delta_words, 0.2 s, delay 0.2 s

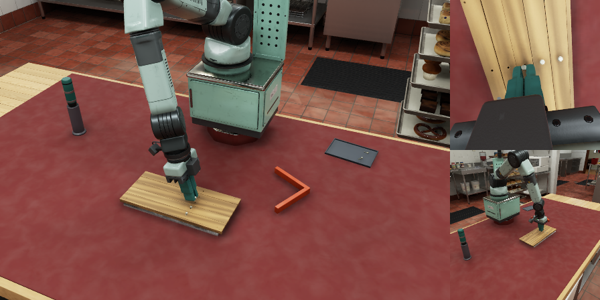R -97 766 855, 20 98 -8, -41 1 -91, 6. Camera 811, 0 59 81, 100 1 0

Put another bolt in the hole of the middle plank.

R down 5 close 6
